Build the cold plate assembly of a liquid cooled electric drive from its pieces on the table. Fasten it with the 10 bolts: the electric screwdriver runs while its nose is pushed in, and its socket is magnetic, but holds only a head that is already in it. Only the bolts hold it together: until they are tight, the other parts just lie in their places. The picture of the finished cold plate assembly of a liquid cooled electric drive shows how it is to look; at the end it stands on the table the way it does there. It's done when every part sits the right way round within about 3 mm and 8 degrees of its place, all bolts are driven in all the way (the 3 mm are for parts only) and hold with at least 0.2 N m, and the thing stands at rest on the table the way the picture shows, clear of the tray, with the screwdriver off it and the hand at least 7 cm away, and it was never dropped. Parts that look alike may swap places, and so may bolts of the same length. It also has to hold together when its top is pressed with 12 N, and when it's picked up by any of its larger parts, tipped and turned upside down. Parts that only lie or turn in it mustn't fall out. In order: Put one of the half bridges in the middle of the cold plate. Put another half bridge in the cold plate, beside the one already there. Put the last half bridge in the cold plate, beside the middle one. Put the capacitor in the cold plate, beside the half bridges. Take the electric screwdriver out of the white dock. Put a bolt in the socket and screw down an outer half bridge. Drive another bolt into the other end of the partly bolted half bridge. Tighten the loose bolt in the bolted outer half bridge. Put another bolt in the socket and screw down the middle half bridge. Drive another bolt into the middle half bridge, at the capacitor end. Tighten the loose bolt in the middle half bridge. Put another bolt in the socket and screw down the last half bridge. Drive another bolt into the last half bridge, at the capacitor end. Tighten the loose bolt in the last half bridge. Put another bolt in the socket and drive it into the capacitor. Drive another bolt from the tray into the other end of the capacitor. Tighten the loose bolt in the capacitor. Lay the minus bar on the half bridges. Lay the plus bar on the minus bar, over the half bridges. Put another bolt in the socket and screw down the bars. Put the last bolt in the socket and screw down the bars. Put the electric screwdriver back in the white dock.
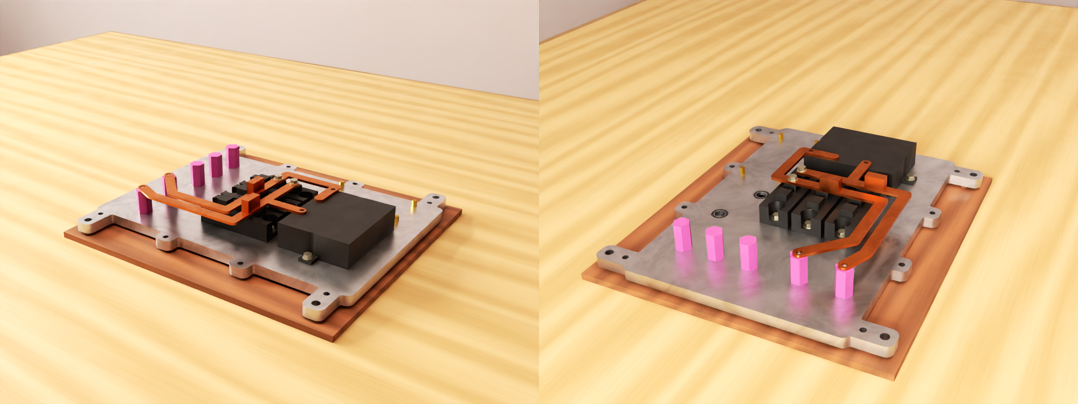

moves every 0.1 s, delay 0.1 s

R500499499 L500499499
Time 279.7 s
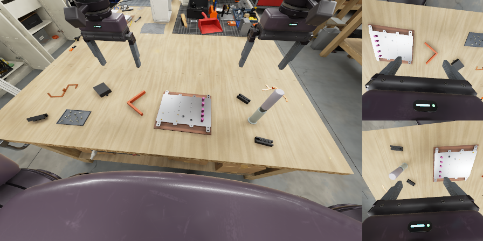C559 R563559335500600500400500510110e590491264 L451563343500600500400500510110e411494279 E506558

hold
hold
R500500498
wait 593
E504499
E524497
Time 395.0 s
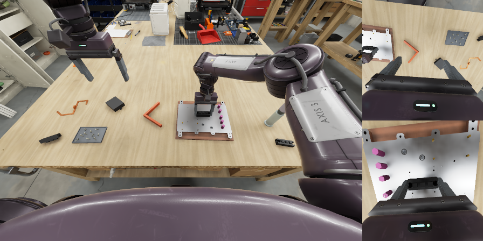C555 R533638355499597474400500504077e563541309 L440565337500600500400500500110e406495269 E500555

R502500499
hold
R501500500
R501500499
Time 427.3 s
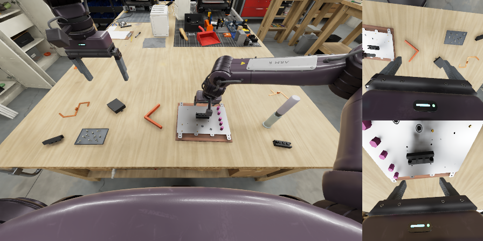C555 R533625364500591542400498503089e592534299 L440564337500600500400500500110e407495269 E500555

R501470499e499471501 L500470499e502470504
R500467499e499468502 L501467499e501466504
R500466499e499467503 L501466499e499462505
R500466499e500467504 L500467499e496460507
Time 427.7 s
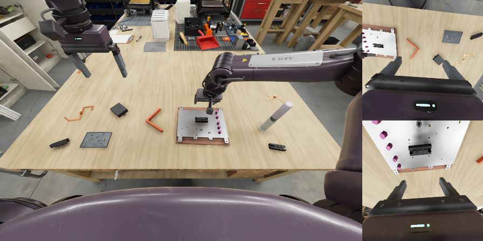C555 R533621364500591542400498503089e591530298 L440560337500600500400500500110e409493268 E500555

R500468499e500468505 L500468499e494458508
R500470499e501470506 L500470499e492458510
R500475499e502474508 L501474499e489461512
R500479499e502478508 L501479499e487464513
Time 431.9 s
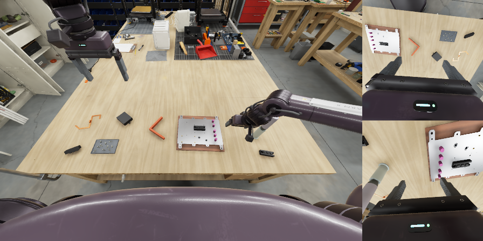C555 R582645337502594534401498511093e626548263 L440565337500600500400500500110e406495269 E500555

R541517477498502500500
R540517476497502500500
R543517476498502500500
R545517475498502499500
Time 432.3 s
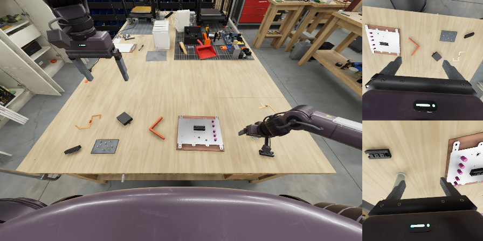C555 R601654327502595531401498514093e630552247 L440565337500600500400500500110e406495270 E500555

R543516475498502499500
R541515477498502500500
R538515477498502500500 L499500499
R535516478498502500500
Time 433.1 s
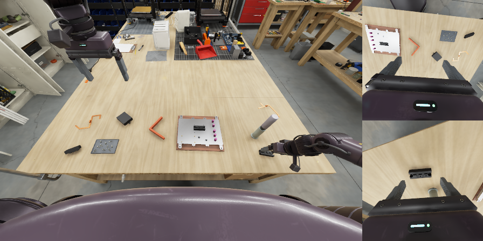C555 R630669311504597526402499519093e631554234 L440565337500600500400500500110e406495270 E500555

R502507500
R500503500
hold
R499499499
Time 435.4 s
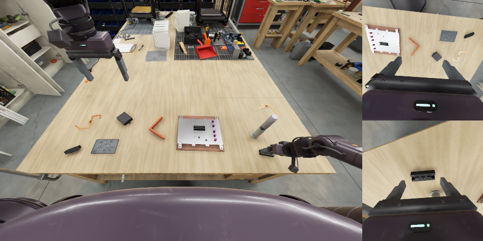C555 R631672311505597526402500519093e631554238 L440565337500600500400500500110e406495270 E500555

R499510503
R500515503
R501517504e498507519
R500514504500500500500
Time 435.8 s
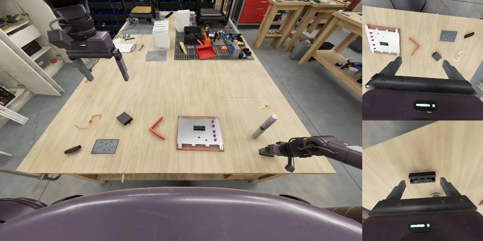C555 R631678313505597526402499519093e631555244 L440565337500600500400500500110e406495270 E500555

R500509502
R500504500
R499501499
R499500499
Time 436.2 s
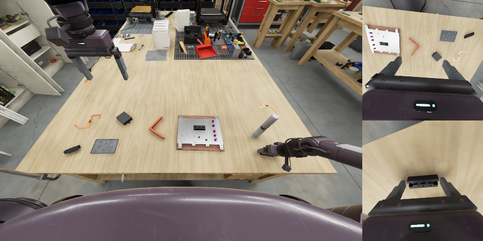C555 R632681314504597525402499519093e630556247 L440564337500600500400500500110e406495269 E500555

hold
hold
R499499499500500500460
R499499499500500500460
R499499499500500500460
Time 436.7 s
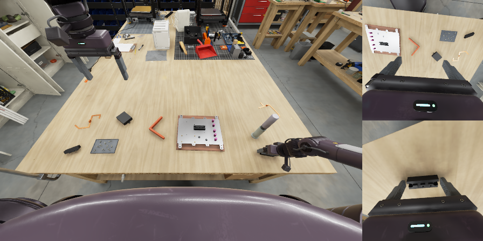C555 R632681314504597525402499519093e630556248 L440564337500600500400500500110e406495270 E500555

hold
R499498499500500500460
R499498499500500500490
R499499499500500499490
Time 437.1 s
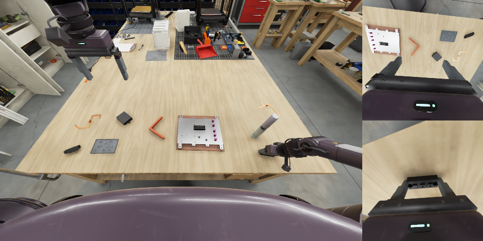C555 R631681314504597525402499519077e630556247 L440564337500600500400500500110e406495270 E500555

R500499499500500499490
hold
hold
hold
hold
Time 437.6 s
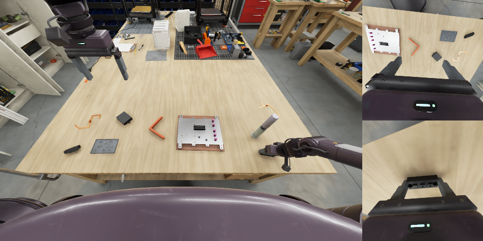C555 R632681314505597525402500519077e630556248 L440564337500600500400500500110e406495270 E500555

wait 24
R499497499
R498494499
R498488499
R496482500
R490478503
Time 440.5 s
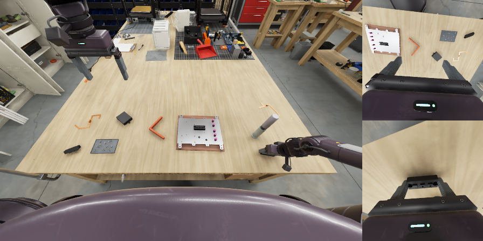C555 R631678314505597525402500519077e631555244 L440564337500600500400500500110e406495269 E500555

R481478506500499500500
R469484510
R459490513500498500500
R453493515500498500500
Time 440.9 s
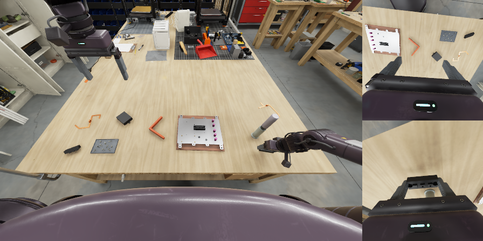C555 R621670318505597526402500518077e630554245 L440564337500600500400500500110e406495270 E500555

R450495516500498500500e495506528
R447496517500497500500 Le502500502
R446496518500497500500e489506538
R447496518500498501500
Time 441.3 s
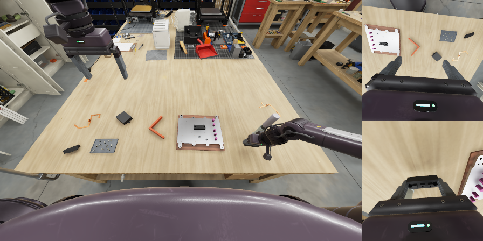C555 R598668326504597525401500514077e627556259 L440564337500600500400500500110e407495269 E500555

R449497515500498501500
R450494517500497500500
R449494516
R447494518500498500500
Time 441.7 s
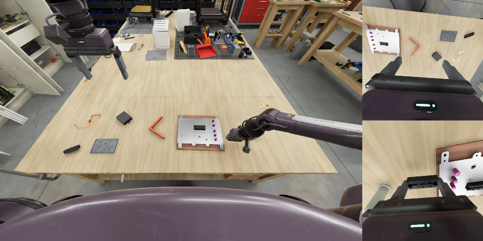C555 R576666334502597525401499511077e619558275 L440563337500600500400500500110e407494269 E500555

R446494519500497500500e467504541
R448494519500497500500
R450494518
R452496516500498500500e463506530
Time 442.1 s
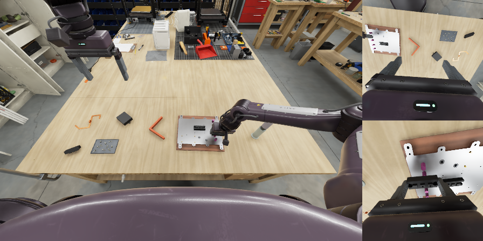C555 R552665342501597525400499507077e605562291 L440565337500600500400500500110e406495269 E500555

R455497515501497500500
R464501512
R475505507500499500500
R487508503
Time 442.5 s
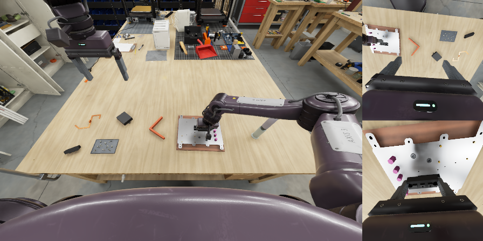C555 R535665349501597525400500504077e592565300 L440565337500600500400500500110e407495269 E500555

R495510501
R499507500e495502502
R501503499
hold
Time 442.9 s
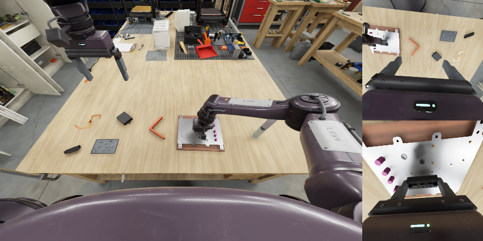C555 R532669350500597525400499504077e589566301 L440565337500600500400500500110e407495269 E500555

hold
R500499499
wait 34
R501501499
R501503498
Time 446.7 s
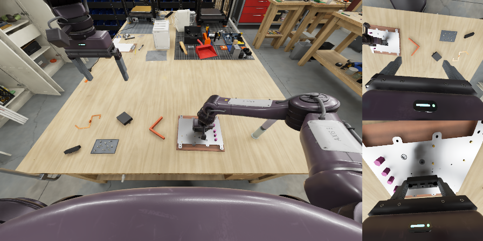C555 R532669350500597525400499504077e590566301 L440565337500600500400500500110e407495269 E500555

R501507498
R500510498501500500500
R500511498
R500509499
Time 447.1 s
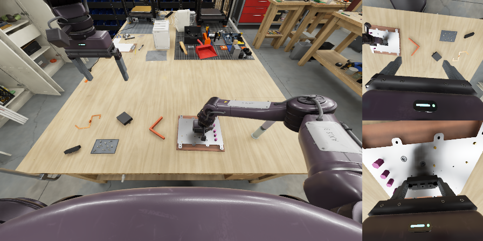C555 R532673349501597526400500504077e589569300 L440565337500600500400500500110e407495269 E500555

R500506499
R500504498
R501502498
hold
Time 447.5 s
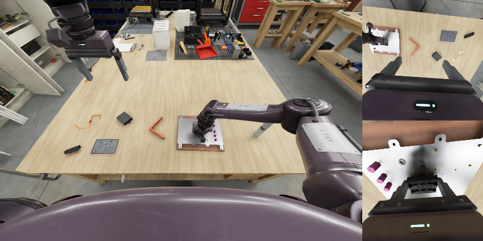C555 R532676349501597526400500504077e588570300 L440565337500600500400500500110e407495269 E500555

R500500499
hold
R500500499
R500500499
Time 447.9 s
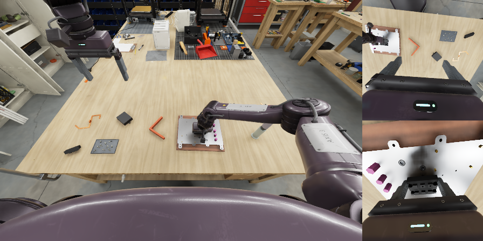C555 R532676349501597526400500504077e588570300 L440565337500600500400500500110e407495269 E500555

R500500498
R501500498
hold
R502500499
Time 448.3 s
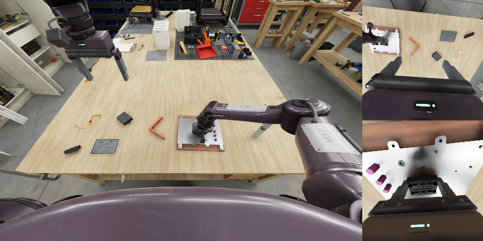C555 R532677349501597526400500504077e588571300 L440565337500600500400500500110e407495269 E500555

R501500500
R500501500
hold
R500500499
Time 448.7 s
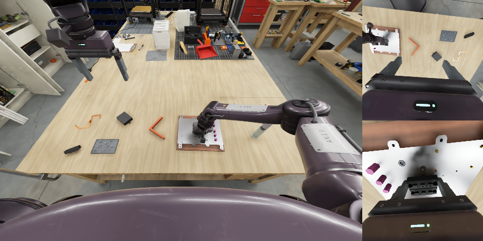C555 R532677349500597526400499504077e588571300 L440565337500600500400500500110e407495269 E500555

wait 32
R500500498500500500514
R500500498500500500512
hold
hold
R500500499
hold
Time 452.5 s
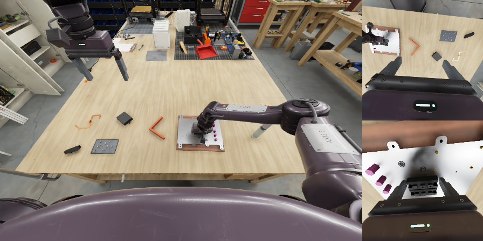C555 R532677349500597526400499504088e588571300 L440565337500600500400500500110e407495269 E500555

hold
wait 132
L500499498500500500483
R501498499 L499501498
R501496498 L496504498500502500500e501501499
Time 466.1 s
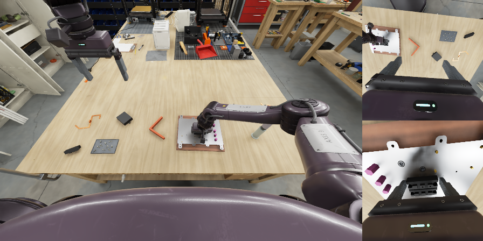C555 R532677349500597526400499504089e588571300 L440565337500600500400500500110e406495269 E500555

R501489496e501493502 L487513497501504500500
R501481494 L479521496501507499500
R507473489 L471528495501509499500
R516469485 L466533495501510499500
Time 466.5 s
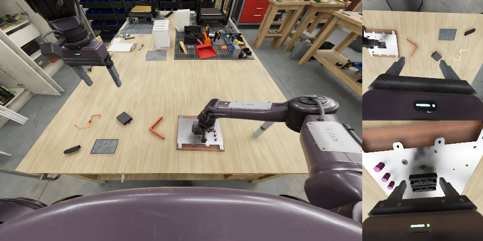C555 R534669346500597526400499504089e593566299 L431574336501600501401501510093e399499266 E500555

R527472483 L466534495501510499500
R536477482e533484480 L468534495502510500500
R544480480 L469534495502510500500
R548480479 L469534495502510499500
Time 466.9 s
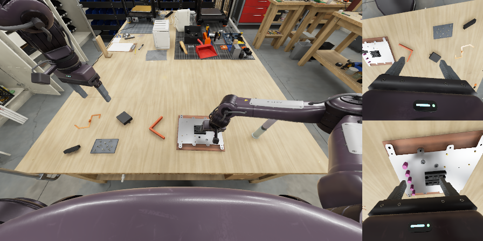C555 R549657338500597526400499504089e608558289 L416588334503600503403502526093e388508263 E500555

R549479479e536485460 L467535495502511499500
R548479478 L464537495502511500500
R543481479 L463537496502511500500
R538486482 L465536496501511500500
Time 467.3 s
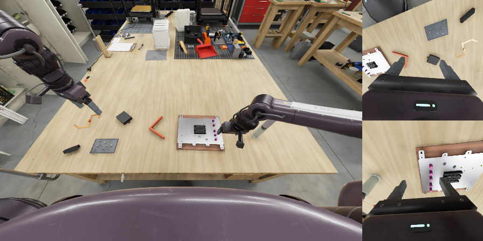C555 R569648329500597526400499504089e624552269 L400605333505600505409503542093e378523259 E500555

R526491488 L466535496502510500500
R513496494 L466534496502510500500e489528494
R505498498 L466534496502510500500e491528496
L465536496502511500500e493525496
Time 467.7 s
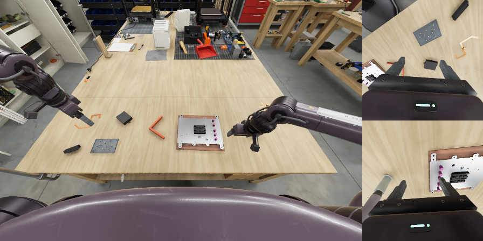C555 R577646326500597526400499504089e627552261 L385622332506600506417502556093e373537256 E500555

R500500499 L464536495502511500500e496522497
L463537495502511500500
L465536495503511501500e499517503
L466535495503511501500
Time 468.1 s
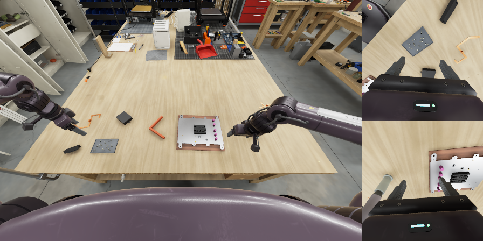C555 R577646326500597526400499504089e628552261 L368638330508599507429500570093e372545255 E500555

L466535495502510500500e502515509
Re499499503 L467533497503510500500
L467533496503510500500e505514517
L469532496503510500500
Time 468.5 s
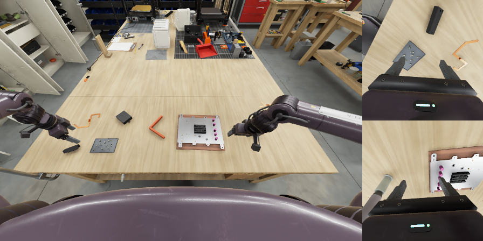C555 R577645326500597526400499504089e627551261 L353654329510599509441498581093e373551261 E500555

L471532492502509501500
L476523496502508501500
L484515496501505501500
L493508498501503500500
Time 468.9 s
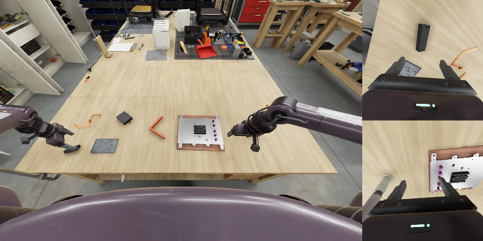C555 R577646326501597526400499504089e628551261 L342666327510599510451496587093e377557268 E500555

L498502499
hold
hold
L501499499
hold
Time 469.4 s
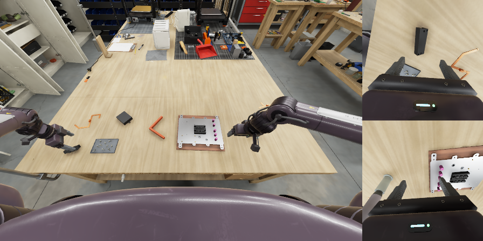C555 R577646326500597526400499504089e628551261 L341667327511599510452496587093e377558269 E500555

hold
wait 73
L502498499500499501500
L504498498501497501500
L511499496502492501500
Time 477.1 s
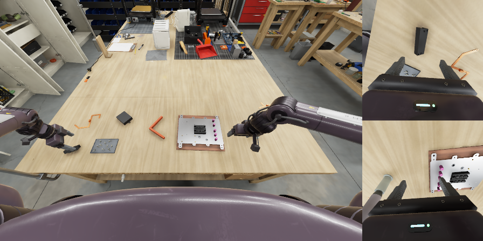C555 R577646326500597526400499504089e628551261 L342667327510599511450495586093e376558267 E500555

L521499492504485501500
L530498490506478501500
L535497489507473502500
L534497489509470501500
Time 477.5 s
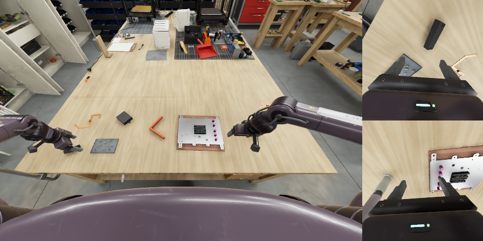C555 R577646326500597526400499504089e628551261 L353666323502598521425488565093e371555250 E500555

L528498488512465499500
L514499487514462497500
L496499487516463495500
L478499487517464494500
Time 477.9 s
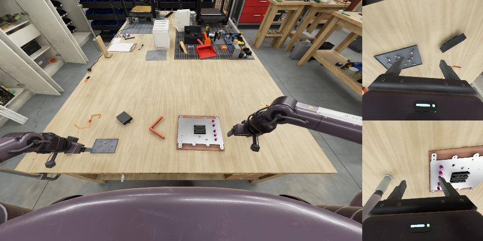C555 R577646326500597526400499504089e627551261 L359666318488592538402482512093e369553234 E500555

L461500488518465493500
L455501490517469493500
L461503492514477494500
L472504497510485495500e499500511
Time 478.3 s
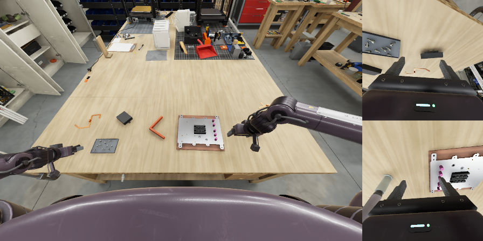C555 R577646326500597526400499504089e628551262 L341667314476582552407496464093e369552230 E500555

Re499501501 L484507501505492498500
L494507502502497500500e499503514
Re500502501 L499504501
L500500500e500500507
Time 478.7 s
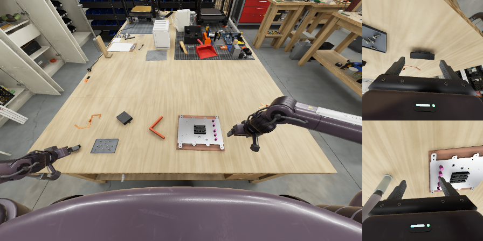C555 R577646326500597526400499504089e627551261 L337670315474580554410500457093e369553234 E500555

Re500503501 L501500499500500500500
Le500498505
Re500504501
Le500497505
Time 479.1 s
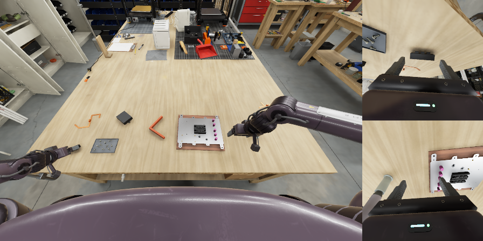C555 R577645327500597526400499504089e627550262 L337669315474580554410500456093e369553234 E500555

Re500503500
Le500497505
Re500504501
Le500499503
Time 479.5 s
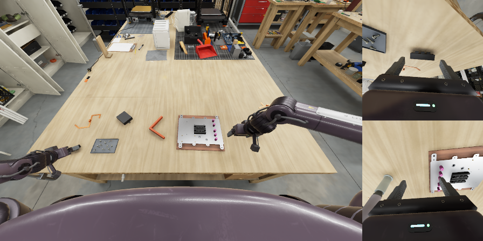C555 R577645326500597526400499504089e627550262 L337670315474580554410500457093e369553234 E500555

Re500502501
Le500497505
Re500504501
Le500498504
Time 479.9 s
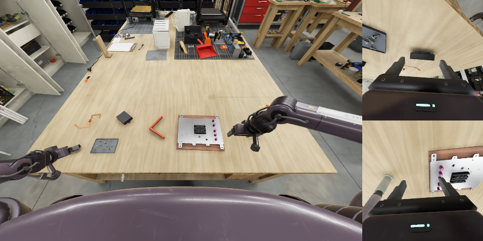C555 R577645327500597526400499504089e627550262 L337670315474580554410500457093e369553234 E500555

Re500503500
Le500497505
Re500503501
Le500498503
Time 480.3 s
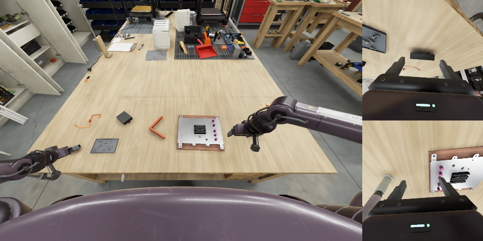C555 R577645327500597526400499504089e627551262 L337670315474580554410500457093e369553235 E500555

Re500503501
Le500498504
Re500503501
Le500498504
